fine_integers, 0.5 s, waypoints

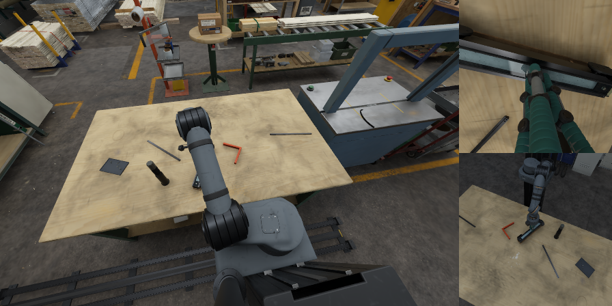R 505 230 67, 0 1 -100, -78 -62 0, 10. Base. Camera 10 156 863, 55 -10 -83, -18 -98 0
50470,23006,6690,-28246,13610,54,1004,0,0,0

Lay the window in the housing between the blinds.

50487,23005,6540,-28246,13609,51,827,0,-1,0
